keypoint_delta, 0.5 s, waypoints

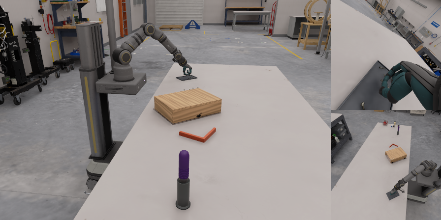R 172 586 2061, -4 100 8, 91 0 42, 0, tips 15 34 90, 16 45 91, 5 37 54. Base. Camera 607, 0 40 92, 100 1 0

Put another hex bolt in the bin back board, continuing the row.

R488488436507502488507502489t500502499i500498499m500500502 B500500500
